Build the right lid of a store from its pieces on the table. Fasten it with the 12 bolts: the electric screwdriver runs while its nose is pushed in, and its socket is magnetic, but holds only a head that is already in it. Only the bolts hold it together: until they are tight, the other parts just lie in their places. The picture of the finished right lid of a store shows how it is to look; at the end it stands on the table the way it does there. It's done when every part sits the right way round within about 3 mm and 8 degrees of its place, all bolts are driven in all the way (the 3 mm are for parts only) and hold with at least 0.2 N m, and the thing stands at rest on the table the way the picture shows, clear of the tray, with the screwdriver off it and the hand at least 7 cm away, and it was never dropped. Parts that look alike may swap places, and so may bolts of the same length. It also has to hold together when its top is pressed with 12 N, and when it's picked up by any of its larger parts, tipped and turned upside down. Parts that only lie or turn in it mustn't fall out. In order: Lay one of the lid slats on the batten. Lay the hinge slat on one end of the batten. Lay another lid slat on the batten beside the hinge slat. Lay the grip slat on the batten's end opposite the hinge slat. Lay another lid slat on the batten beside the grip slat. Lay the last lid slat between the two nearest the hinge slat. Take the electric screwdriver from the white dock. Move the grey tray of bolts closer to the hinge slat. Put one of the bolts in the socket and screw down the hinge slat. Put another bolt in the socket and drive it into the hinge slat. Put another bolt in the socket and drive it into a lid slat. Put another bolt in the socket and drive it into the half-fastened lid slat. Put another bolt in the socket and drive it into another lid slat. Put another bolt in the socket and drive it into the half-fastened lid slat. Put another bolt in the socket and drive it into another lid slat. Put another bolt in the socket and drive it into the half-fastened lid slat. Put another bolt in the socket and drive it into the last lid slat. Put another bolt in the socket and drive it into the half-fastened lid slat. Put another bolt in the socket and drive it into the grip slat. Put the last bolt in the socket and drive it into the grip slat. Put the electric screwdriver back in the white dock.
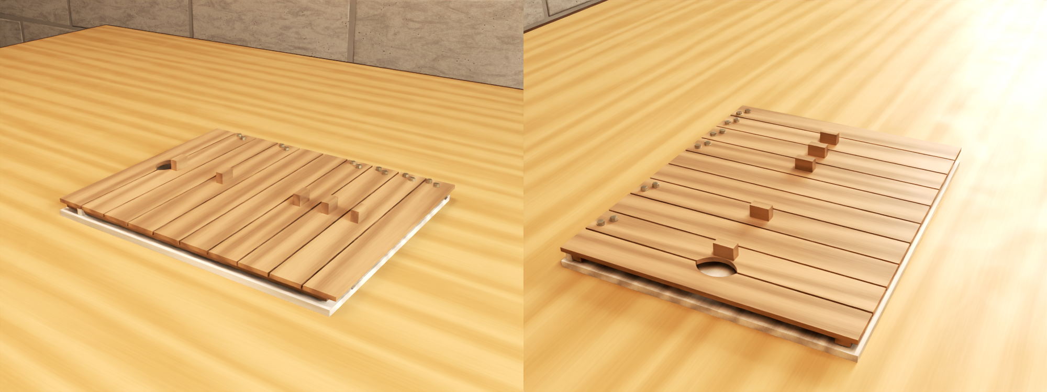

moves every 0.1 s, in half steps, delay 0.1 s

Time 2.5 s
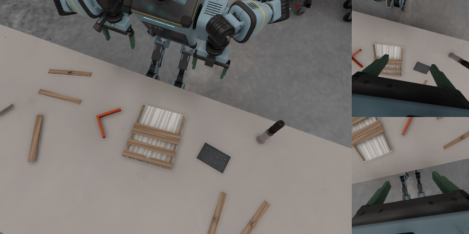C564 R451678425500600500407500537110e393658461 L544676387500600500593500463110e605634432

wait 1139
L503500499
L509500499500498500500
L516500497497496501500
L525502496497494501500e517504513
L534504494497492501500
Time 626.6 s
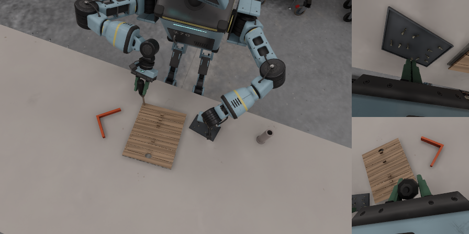C564 R470719388475583451411500545035e416662450 L558756369511593536404500529001e612674386

hold
R500502500
hold
hold
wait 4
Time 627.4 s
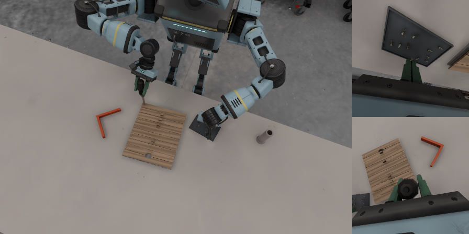C564 R470719388475583451411500545035e415662450 L558756369511593536404500529001e612674386

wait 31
L498494499500502500500
L493488502497502503500
L472488507491508514500
L446494514484518526500
L423500518476526536500e507494503
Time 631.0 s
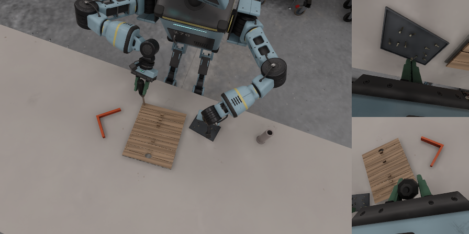C564 R470719388475583451411500545035e415662450 L555754370508594532405497532001e613673386

L407502521471530543500
L398498522466532545500e500498500
L399502524462534544500
L400494522459532542500e486498497
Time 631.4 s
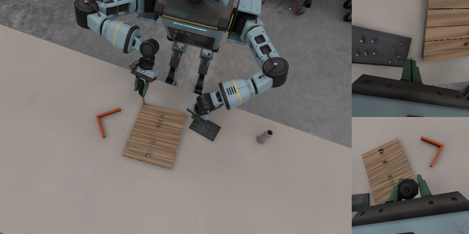C564 R470719388475583451411500545035e416662449 L536755373485598513418481554001e614673387

L400492522457532540500
L402492523455530535500
L402490523452528531500
L411494522455526528500
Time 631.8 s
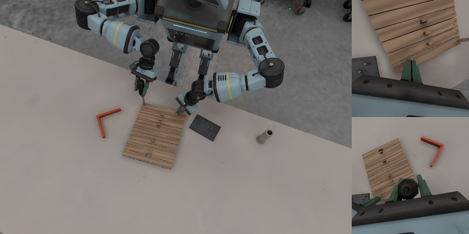C564 R470719388475583451411500545035e415663450 L515753378459590488439482577001e608673386

L422496520460522526500
L444504513470516519500
L467514507481508512500
L484522503492504505500
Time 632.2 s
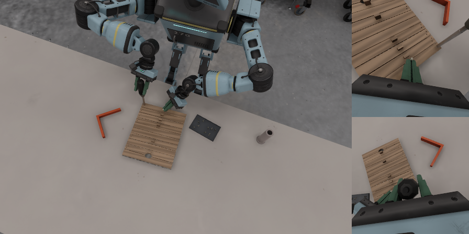C564 R470719388475583451411500545035e415663450 L499753382441576472455498589001e601680384

L496522500
L501518498
hold
L501506498
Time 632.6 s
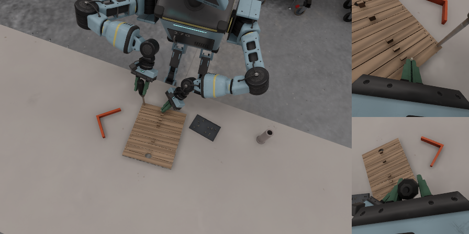C564 R470719388475583451411500545035e415663450 L497757382439574471457500590001e600686384

hold
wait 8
R500506500
R500510500
R500510500
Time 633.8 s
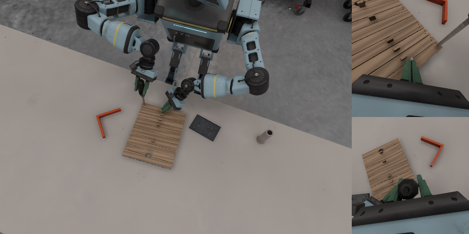C564 R470720388475583450411500545035e415663450 L497757382439573471457500590001e600686384

R498510499
hold
hold
hold
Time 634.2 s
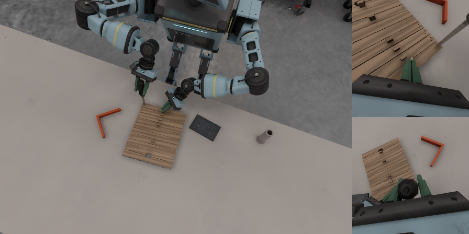C564 R470720388475583450410500545035e415664450 L497757382439573470457500590001e600686384

hold
R500508500
hold
hold
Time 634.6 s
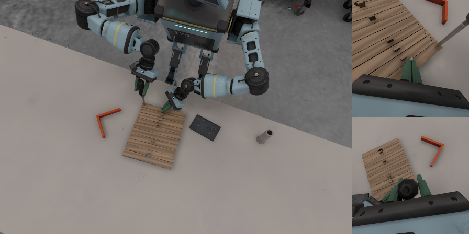C564 R470720388475583450411500545035e415664449 L497757382439573470457500590001e600686384

hold
hold
R498508499
hold
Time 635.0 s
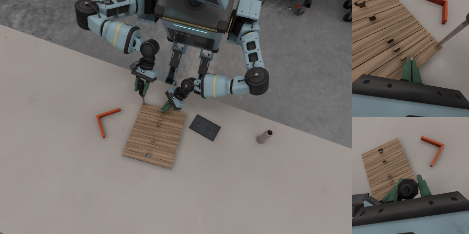C564 R470720388475583450410500545035e415664449 L497757382439573470457500590001e600686384

hold
R500508500
hold
hold
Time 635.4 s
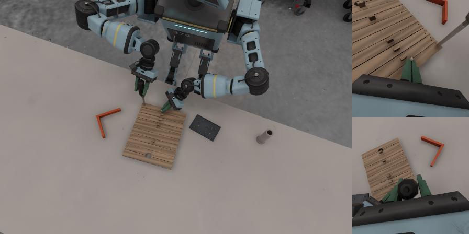C564 R470720388475583450410500545035e415664449 L497757382439573470457500590001e600686384

hold
R500508500
hold
hold
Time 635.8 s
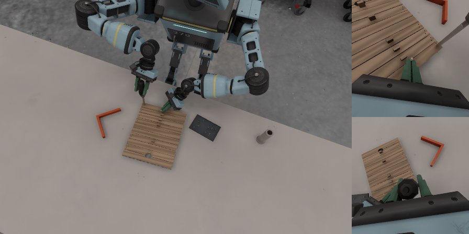C564 R470721388475583450411500545035e415664449 L497757382439573470457500590001e600686384

hold
R498508499
hold
R501508498
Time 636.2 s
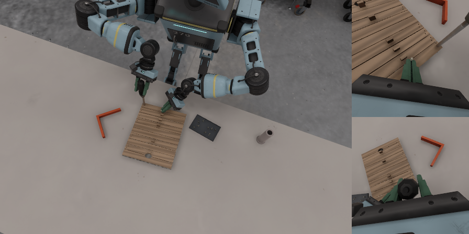C564 R470721388475583450410500545035e415664449 L497757382439573470457500590001e600686384

R501508498
hold
R498508499
hold
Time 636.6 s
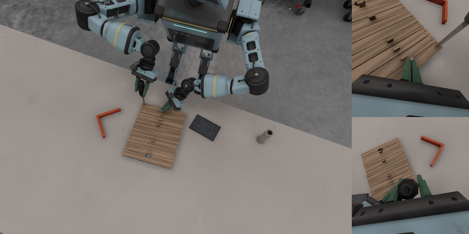C564 R470721388475583450410500545035e416664449 L497757382439573470457500590001e600686384

hold
hold
R500508500
hold
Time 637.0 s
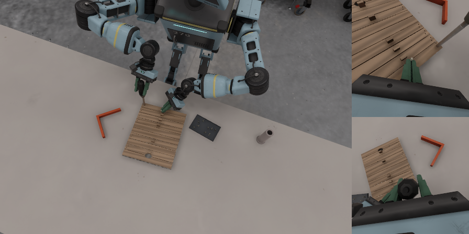C564 R470721388475583450410500545035e415664449 L497757382439573470457500590001e600686384

hold
hold
R498508499
hold
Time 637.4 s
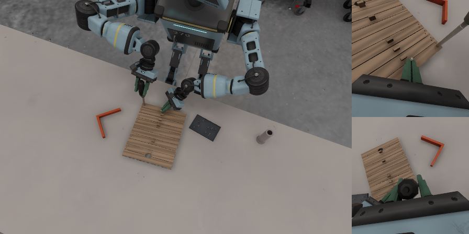C564 R470721388475583450410500545035e415664449 L497757382439573470457500590001e600686384

hold
hold
hold
hold
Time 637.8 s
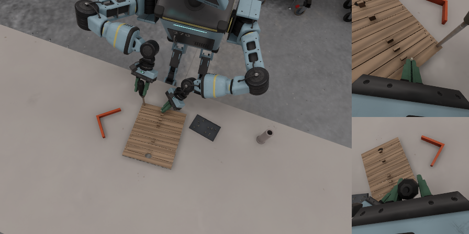C564 R470721388475583450410500544035e415664449 L497757382439573470457500590001e600686384

R500502500
R500494500
R500484500
R500476500
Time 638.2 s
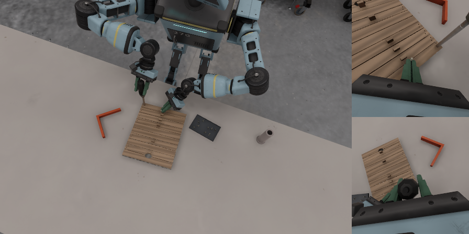C564 R470720388475583450410500545035e415664449 L497757382439573471457500590001e600686384

R500466500
R500468500
R501480498
R501492498
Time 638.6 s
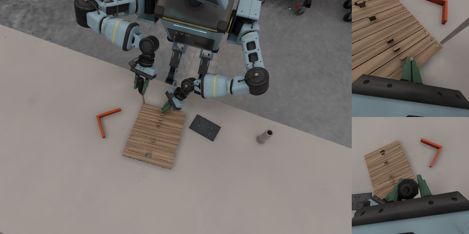C564 R470715388476584451411500545035e415661450 L497757382439573471457500590001e600686384

hold
hold
hold
hold
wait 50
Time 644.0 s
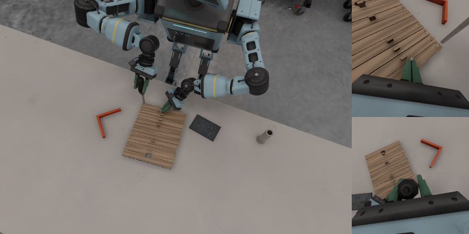C564 R470714388475583451411500545035e415661450 L497757382439573471457500590001e600686384

hold
hold
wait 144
R500492500 L500500500500500500500
R503480499e503484503 L499490502499500502500
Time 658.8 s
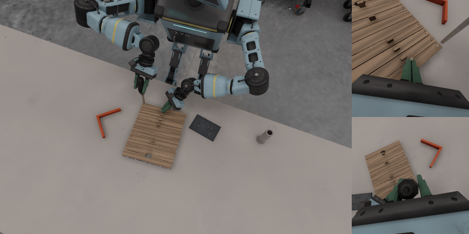C564 R470714388476584451411500545035e415661450 L497757382439573470457500590001e600686384

R517470494 L485480507493502512500
R539464487 L466474517487508529500
R557468479 L463478520486510533500
R565478473 L474480514488506526500
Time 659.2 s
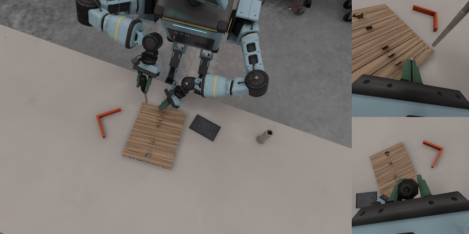C564 R476708386476584451411500545035e419657448 L492753384428563469460500592001e601690384

R555486478 L486486508494502515500
R540492485 L494492504
R520494492
R507496498 L500498500
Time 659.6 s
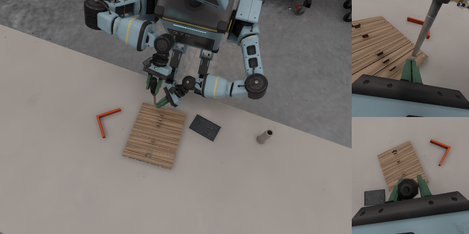C564 R486706382475584451411500545035e429655440 L489750386423554468461500592001e603698385

L500498500
hold
hold
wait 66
L500494500500502500500
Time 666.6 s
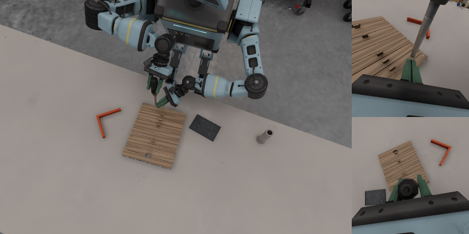C564 R486706382475583451411500545035e430655440 L489750386423554468461500592001e603697385

L500490500500504500500
L500490500500506500500
hold
L501496498500502500500
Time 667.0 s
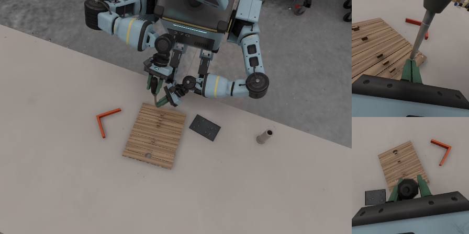C564 R486706382475583451411500545035e430655440 L489748386422554470464500593001e604695385

L503496499
hold
L500498500
L500498500
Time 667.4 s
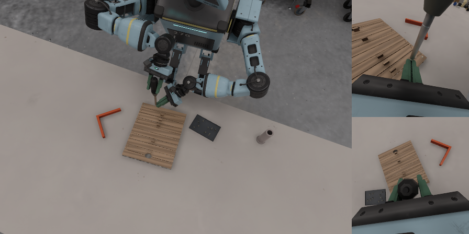C564 R486706382476584451411500545035e430655440 L489748385421554470465500594001e604694385

L500498500
hold
hold
L498498499
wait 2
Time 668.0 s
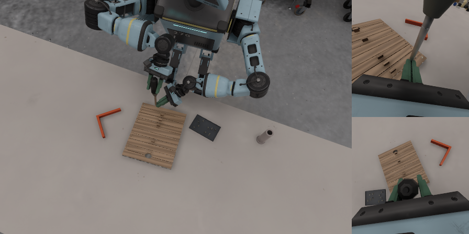C564 R486706381475583451411500545035e430655440 L489747385421554470465500594001e604694385

L499500502
L501500503
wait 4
R500498500
hold
hold
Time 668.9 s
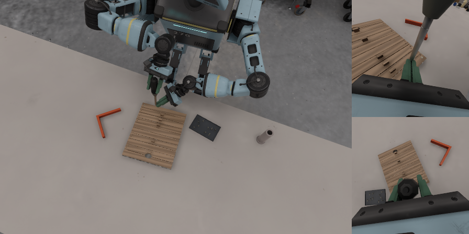C564 R486706382476584451411500545035e430655440 L489747386421554470465500594001e604694385

hold
hold
hold
hold
hold
hold
hold
hold
hold
hold
hold
hold
hold
hold
hold
hold
hold
hold
hold
hold
hold
hold
hold
hold
hold
hold
hold
hold
hold
hold
hold
hold
L500502500
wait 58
L500502500500500500514
L500502500500500500511
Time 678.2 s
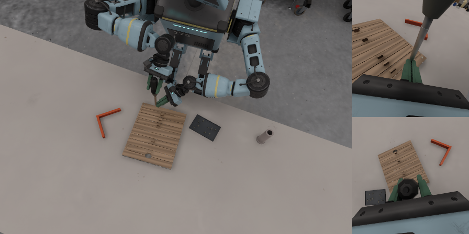C564 R486706381476584451411500545035e430655440 L489747385421554470465500594001e604694385

hold
hold
hold
L507500503
L519502507
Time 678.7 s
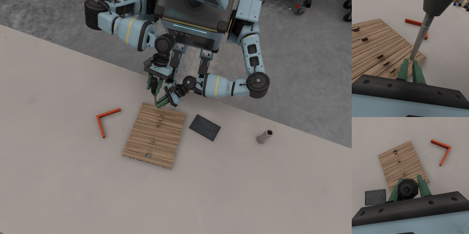C564 R486706381475583451411500545035e430655440 L489748385421554470465500594012e604694385

L540506506501496496500
L558508505503488491500
L570508490508474479500
L575508477513460466503
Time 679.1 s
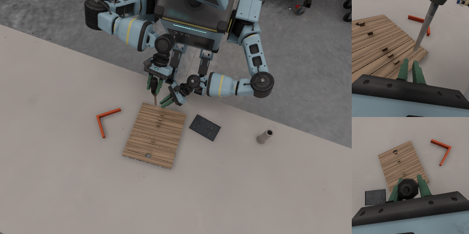C564 R486706381476583451411500545035e430655440 L497749387424557468461500592012e610694386

R492500504 L577508471517454459500
R481504506 L580510470521454456495
R462510509e468504522 L581510471525458456500
R446516514 L584508474532462454500
